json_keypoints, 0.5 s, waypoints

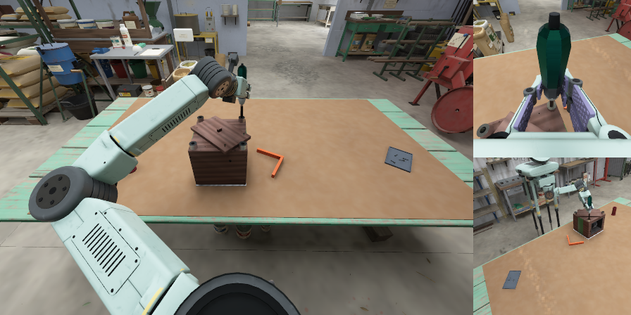R 872 -17 312, 83 -31 -47, -35 -94 1, 28. Base. Head 0 43. Camera 238 0 575, 73 0 -68, 0 -100 0
{"arm": {"points": [772.9, 20.7, 368.4, 880.6, 6.1, 311.9, 863.8, -39.3, 312.4]}, "base": [0.0, 0.0, 0.000], "head": [0.005, 0.751]}

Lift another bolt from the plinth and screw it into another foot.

{"arm": {"points": [774.1, 20.3, 363.0, 875.9, -7.4, 304.9, 869.0, -26.2, 305.2]}, "base": [0.1, -0.2, 0.000]}
